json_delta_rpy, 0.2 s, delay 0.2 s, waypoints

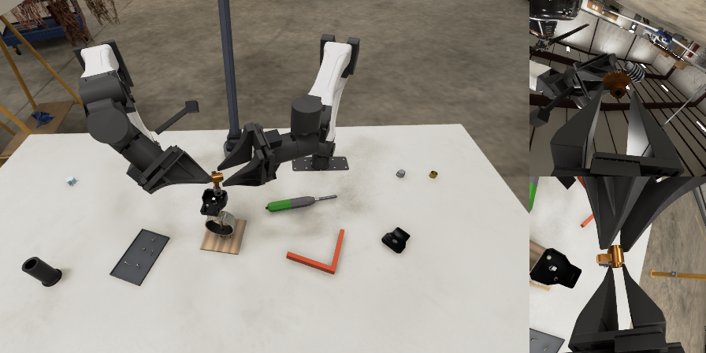R 382 -7 300, 35 69 -63, 56 38 74, 14. L 371 31 293, 35 -94 3, 92 34 -20, 37. Camera 752 130 717, -66 -3 -75, 0 100 -3

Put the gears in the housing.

{"right": {"position": {"x": 0.0, "y": -0.5, "z": 0.9}, "rotation": {"roll": 0.1, "pitch": -0.2, "yaw": 0.1}, "grip": 0.14}, "left": {"position": {"x": -1.4, "y": 17.8, "z": 0.2}, "rotation": {"roll": 0.0, "pitch": 0.2, "yaw": -0.1}}}
